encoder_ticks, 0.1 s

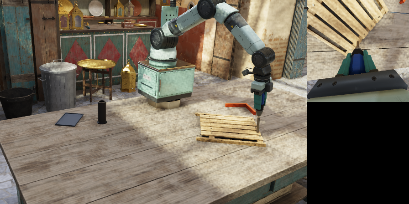R joints -3 53 11 78 3 49 -5, 569 102 167, -3 19 -98, -21 96 19, 32. Camera 1391 -1048 645, -77 54 -35, 56 83 4
2018,2656,2169,2935,2085,2610,1987,32

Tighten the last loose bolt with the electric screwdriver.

2104,2686,2226,2914,2129,2639,1904,23
